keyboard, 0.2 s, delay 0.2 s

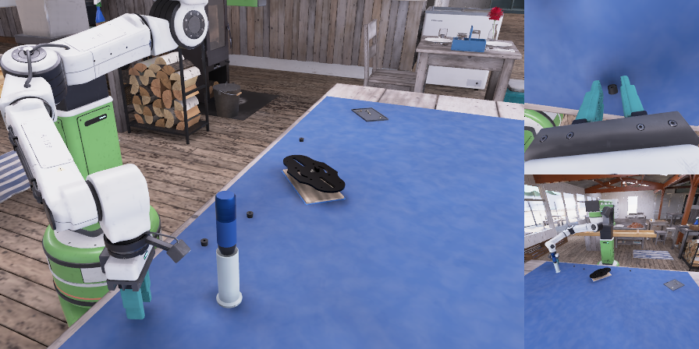R -212 528 533, -1 100 1, -5 1 -100, 30. Base. Camera 557, 0 46 89, 100 0 0

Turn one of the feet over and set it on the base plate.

> f4 j2
